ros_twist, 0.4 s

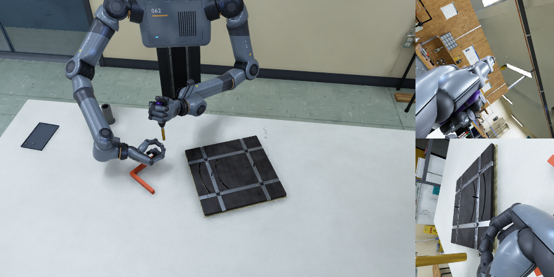R 495 -70 91, -59 80 6, 64 52 -57, 0, tips 17 40 107, 24 51 109, 6 44 68, -13 41 60. L 480 -115 291, -5 -96 28, -97 -2 -23, 0, tips 69 -94 79, 25 -46 84, 6 -35 71, -13 -36 71. Base. Camera 1411 42 1087, -69 5 -73, 7 100 0

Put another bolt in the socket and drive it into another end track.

right_twist: {linear: {x: -0.009, y: 0.017, z: 0.005}, angular: {x: 0.00, y: 0.00, z: 0.00}}
right_gripper: {position: 0.000}
right_thumb: {thumb_x: 0.000, thumb_y: 0.000, thumb_z: 0.000}
right_index: {index_x: 0.000, index_y: 0.000, index_z: 0.000}
right_middle: {middle_x: 0.000, middle_y: 0.000, middle_z: 0.000}
right_ring: {ring_x: 0.000, ring_y: 0.000, ring_z: 0.000}
left_twist: {linear: {x: -0.002, y: -0.005, z: -0.010}, angular: {x: 0.00, y: 0.00, z: 0.00}}
left_gripper: {position: 0.000}
left_thumb: {thumb_x: 0.000, thumb_y: 0.000, thumb_z: 0.000}
left_index: {index_x: 0.000, index_y: 0.000, index_z: 0.000}
left_middle: {middle_x: 0.000, middle_y: 0.000, middle_z: 0.000}
left_ring: {ring_x: 0.000, ring_y: 0.000, ring_z: 0.000}
cmd_vel: {linear: {x: 0.000, y: 0.000}, angular: {z: 0.000}}
